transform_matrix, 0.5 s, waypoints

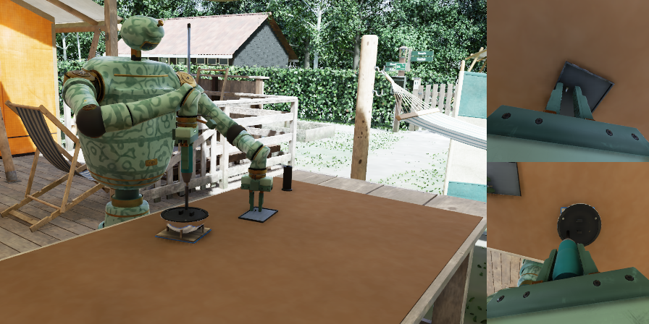R 462 -118 221, 0 1 -100, 51 -86 -1, 37. L 520 186 16, 0 0 -100, 91 41 0, 21. Base. Camera 1463 -1125 522, -60 78 -20, 79 61 3
right matrix: 0.861 0.509 0.001 0.462 0.509 -0.861 0.007 -0.118 0.005 -0.005 -1.000 0.221; gripper: 0.037
left matrix: -0.406 0.914 0.000 0.520 0.914 0.406 -0.001 0.186 -0.001 0.000 -1.000 0.016; gripper: 0.021
base: 0.000 0.000 0.000

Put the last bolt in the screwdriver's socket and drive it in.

right matrix: 0.861 0.509 0.007 0.463 0.509 -0.861 0.010 -0.118 0.011 -0.005 -1.000 0.221; gripper: 0.028
left matrix: -0.407 0.914 0.004 0.520 0.914 0.407 0.001 0.180 -0.001 0.004 -1.000 0.014; gripper: 0.011
base: 0.000 -0.001 0.000
